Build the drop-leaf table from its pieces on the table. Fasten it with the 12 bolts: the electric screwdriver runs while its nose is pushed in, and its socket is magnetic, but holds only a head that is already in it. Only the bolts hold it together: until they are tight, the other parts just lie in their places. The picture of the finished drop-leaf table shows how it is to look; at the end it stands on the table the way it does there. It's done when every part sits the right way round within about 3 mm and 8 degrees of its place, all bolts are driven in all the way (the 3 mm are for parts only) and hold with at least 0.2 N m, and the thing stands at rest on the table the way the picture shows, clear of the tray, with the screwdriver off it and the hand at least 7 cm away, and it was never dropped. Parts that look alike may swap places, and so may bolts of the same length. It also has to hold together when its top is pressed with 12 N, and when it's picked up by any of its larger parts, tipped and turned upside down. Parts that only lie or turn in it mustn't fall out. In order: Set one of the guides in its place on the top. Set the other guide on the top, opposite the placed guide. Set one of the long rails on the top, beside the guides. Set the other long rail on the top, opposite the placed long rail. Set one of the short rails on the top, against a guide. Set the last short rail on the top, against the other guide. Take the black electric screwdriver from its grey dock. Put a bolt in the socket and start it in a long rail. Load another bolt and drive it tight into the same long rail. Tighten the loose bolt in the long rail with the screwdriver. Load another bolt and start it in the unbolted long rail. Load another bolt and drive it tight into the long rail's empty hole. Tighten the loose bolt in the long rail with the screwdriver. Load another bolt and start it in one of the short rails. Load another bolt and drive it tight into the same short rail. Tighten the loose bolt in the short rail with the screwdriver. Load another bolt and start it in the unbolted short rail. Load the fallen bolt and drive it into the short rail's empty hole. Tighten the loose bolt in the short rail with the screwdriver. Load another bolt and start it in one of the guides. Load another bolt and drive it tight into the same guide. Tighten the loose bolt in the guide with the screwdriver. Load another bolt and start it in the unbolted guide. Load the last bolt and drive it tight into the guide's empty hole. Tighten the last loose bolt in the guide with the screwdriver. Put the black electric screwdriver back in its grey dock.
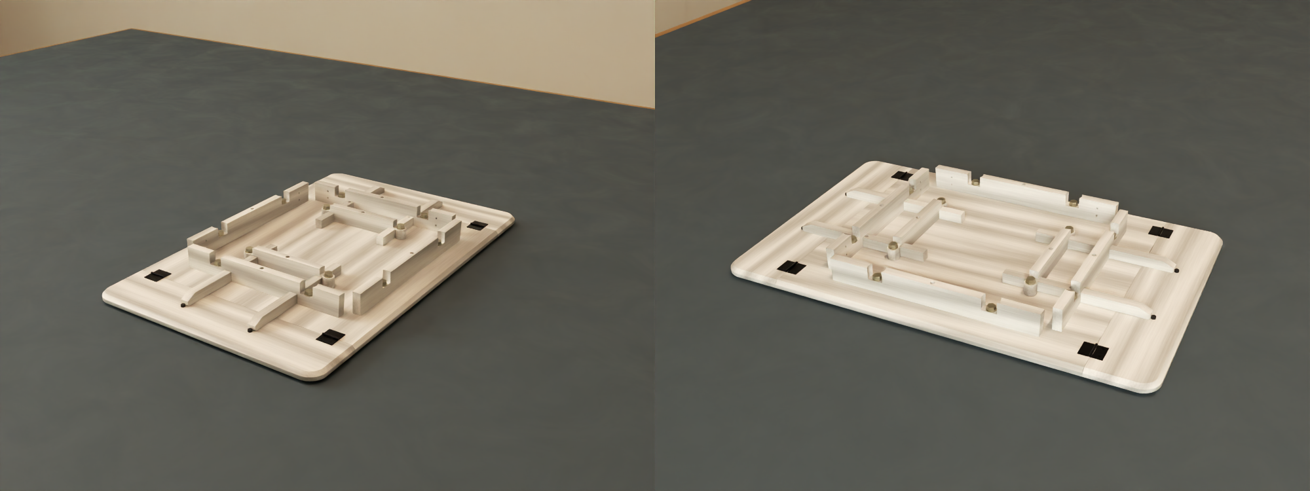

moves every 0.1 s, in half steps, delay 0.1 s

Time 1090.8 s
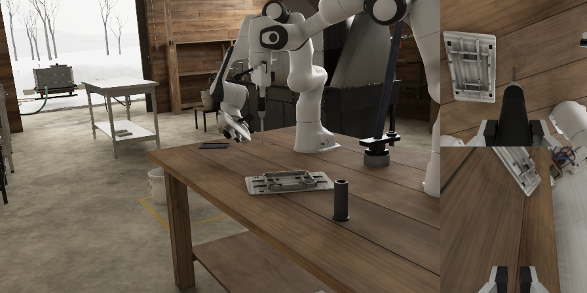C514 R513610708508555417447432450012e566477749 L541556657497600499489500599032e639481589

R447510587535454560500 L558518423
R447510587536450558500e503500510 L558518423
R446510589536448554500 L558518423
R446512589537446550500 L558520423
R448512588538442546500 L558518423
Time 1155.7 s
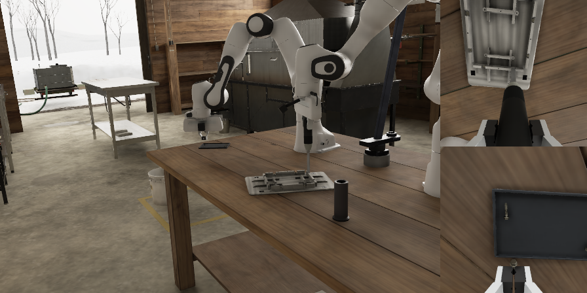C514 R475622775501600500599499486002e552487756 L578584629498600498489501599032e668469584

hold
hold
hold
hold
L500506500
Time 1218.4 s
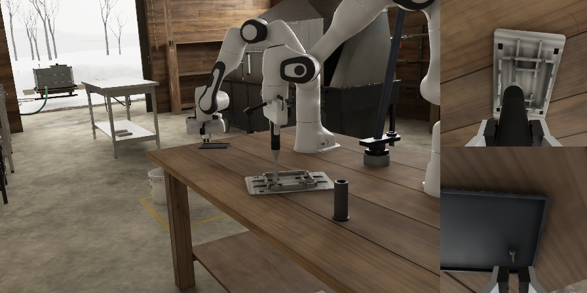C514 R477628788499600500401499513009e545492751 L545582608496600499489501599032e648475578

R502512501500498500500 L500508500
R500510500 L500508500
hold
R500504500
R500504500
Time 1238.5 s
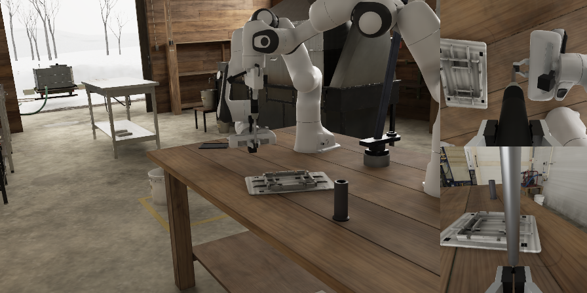C514 R533608668512514402401499487002e549487744 L533559668496600499489501599032e629490595

L500516500
hold
hold
hold
L501502498
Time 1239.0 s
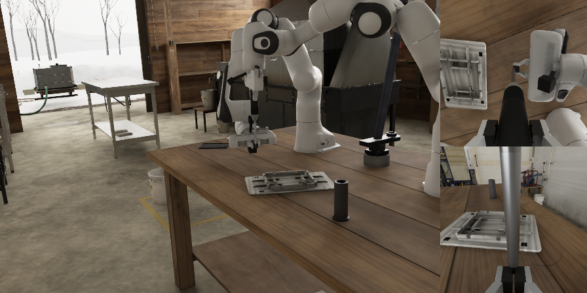C514 R533608667512514402401499487002e549487744 L533560668496600499489501599032e629490595

L501496498
L500496500
hold
hold
hold
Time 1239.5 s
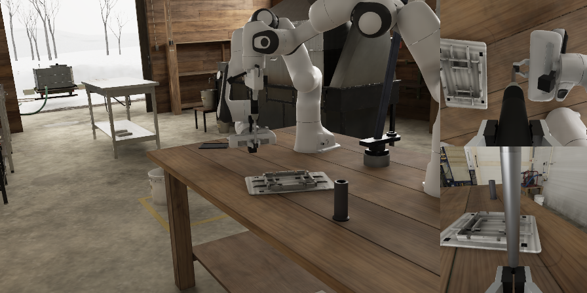C514 R533608667512513402401499487002e549487744 L533560668496600499489501599032e629490595

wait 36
L500494500
L500486500
L500484500
hold
hold
hold
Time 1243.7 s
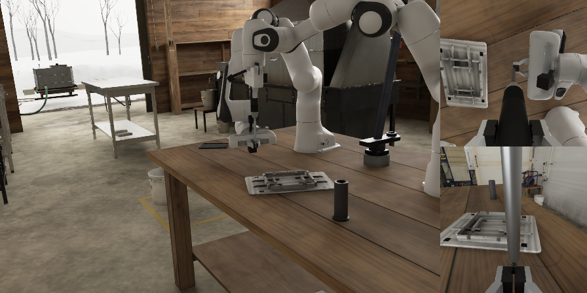C514 R533608667512513402401499487002e549487744 L533557668496600499489501599032e629490595

hold
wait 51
L500504500
L500512500
L500518500
L500518500
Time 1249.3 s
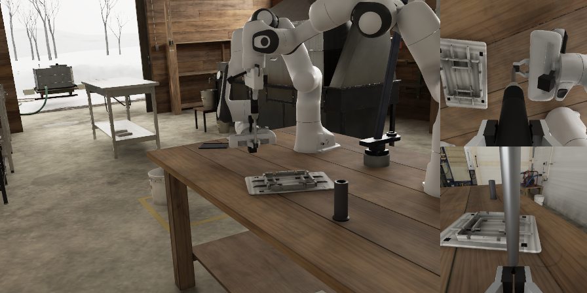C514 R533608667512513402401499487002e549487744 L533560668496600499489501599032e629490595

L500514500
L500514500
L500512500
hold
hold
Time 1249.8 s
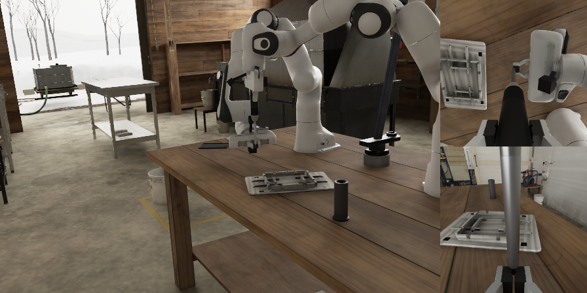C514 R533608668512514402401499488002e549487744 L533561668496600499489501599031e628490595

hold
hold
L500508500
L500500500
L501494498
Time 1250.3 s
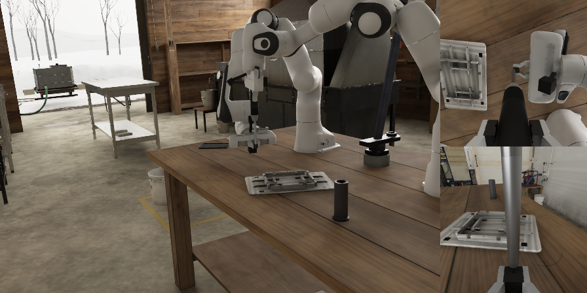C514 R533608668512514402401499487000e549487744 L532561668496600499489501599031e629490595

L503494499
hold
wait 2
L500498500500500500500
hold
hold
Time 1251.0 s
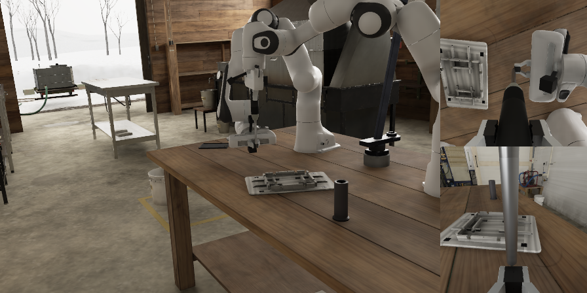C514 R533608667513513402401499487000e549487744 L533560668496600498489502599032e629490595

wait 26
R500500500500500500514
hold
hold
hold
hold
hold
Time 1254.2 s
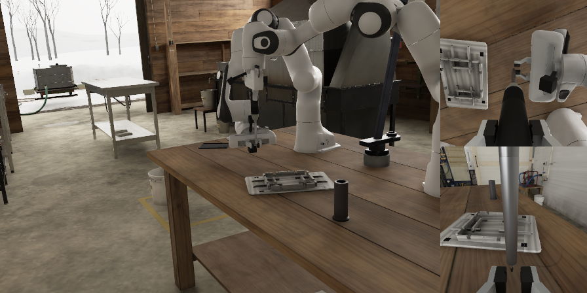C514 R533608667512513402401499487014e549487744 L533560668496600498489501599032e629490595

hold
L500496500
R499500502 L500492500
R498498510 L500484500
R499496521 L500476500
R495496537503500499500 L500474500
R489498552507500498503 L500476500
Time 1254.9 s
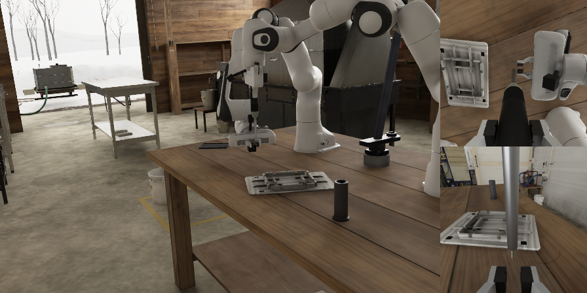C514 R533607671512513402401499487014e550486745 L533556668496600498489501599032e629490595

R482502566516500497500 L499482502
R477506579527500495500 L499488502
R472508588536500494495 L501496496
R469510595541500494500 L504502489
R468514597543500493500 L508508473
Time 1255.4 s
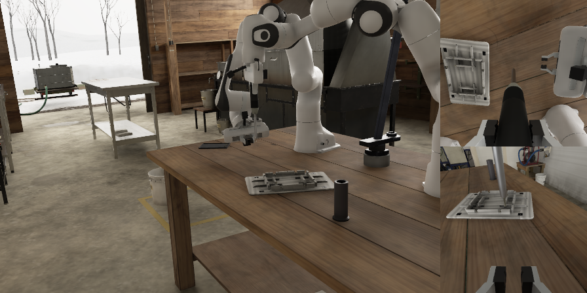C514 R527608691513534407401506488012e559479745 L533554667496600498489502599032e630489595

R466514598545502493500 L512516455
R464514598545502493500 L515526435
R463512599544504495500 L521530420
R465512600546504496500 L524534411
R465512600546504496500 L527534410500500500500
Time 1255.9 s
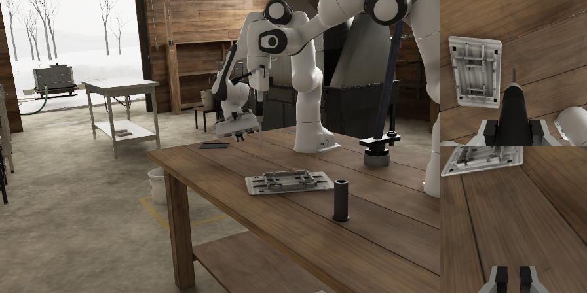C514 R518612717514567427401516495012e568475743 L537560652496600498489501599032e636483589

R466514598546506496500 L526534414
R466514598546506496500 L523532415
R465512600548506498500 L519534426501500498500
R465512600548506498500 L515538442
R468512599545506500500 L509538463
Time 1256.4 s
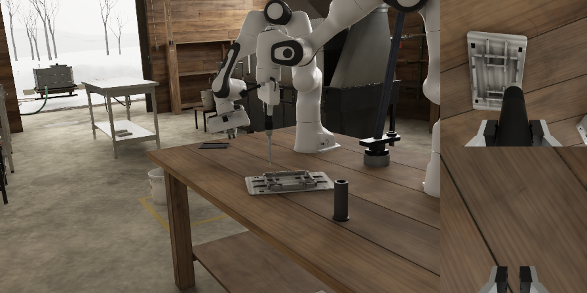C514 R509615744515590459402520508012e569475744 L543570630496600500490500599032e646476582

R467514601545506500500 L504534482
R469518591542506501500 L502526494
R472522575536506501500e471518515 L501518498
R481528551525504501500 L500508500
R489534530515502501500
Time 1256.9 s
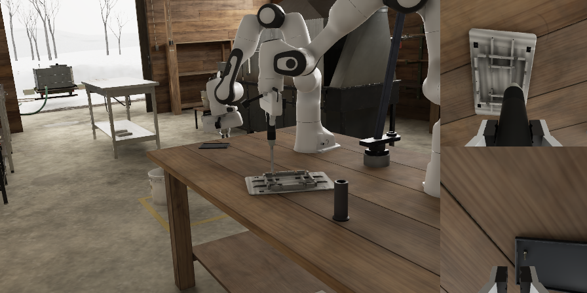C514 R502620767514599492403516521012e563478748 L544578626496600499490500599032e645477581

R496532511508500501500
R499524504
R498512499
hold
hold
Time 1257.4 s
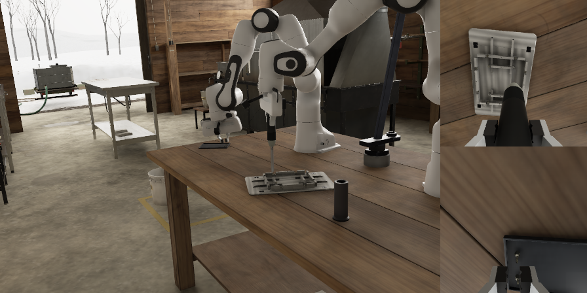C514 R501626770514599496403515522012e557482749 L544578626496600499490500599032e645477581

hold
hold
hold
hold
hold
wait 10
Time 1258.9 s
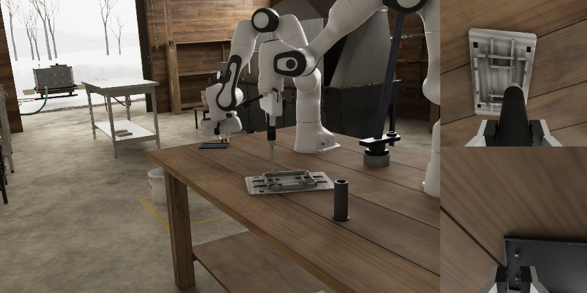C514 R501626770514599497403514522012e557482749 L544578626496600499489500599032e645477581

hold
hold
hold
hold
hold
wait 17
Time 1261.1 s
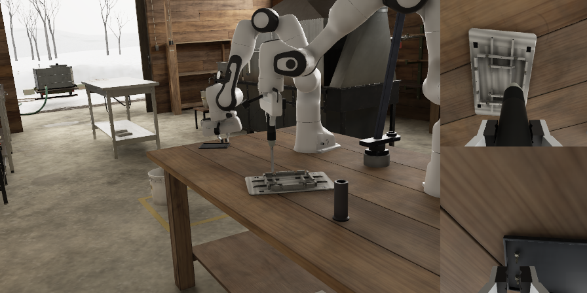C514 R501626770514599497403514522012e557482749 L544578626496600499489500599032e645477581

hold
hold
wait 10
L500500500
L500504500
L499508497
